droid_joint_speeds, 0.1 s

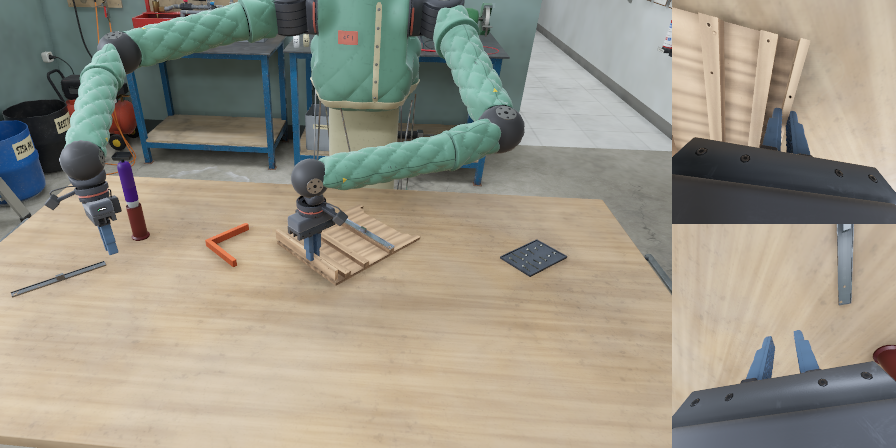R joints 77 59 -90 77 -88 65 -115, 891 -540 98, 17 15 -97, -72 -65 -23, 28. L joints 69 18 -86 85 69 -86 -65, 796 -78 45, 0 0 -100, 73 -68 0, 8. Torso joints 705. Base. Camera 1798 81 760, -85 -9 -53, -10 99 0

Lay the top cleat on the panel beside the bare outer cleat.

[-0.01, -0.16, -0.10, -0.64, 0.08, 0.30, -0.49, 0.74, -0.06, -0.01, -0.03, -0.06, -0.05, 0.07, -0.02, 1.00, 0.065, 0.000, 0.000, 0.00]
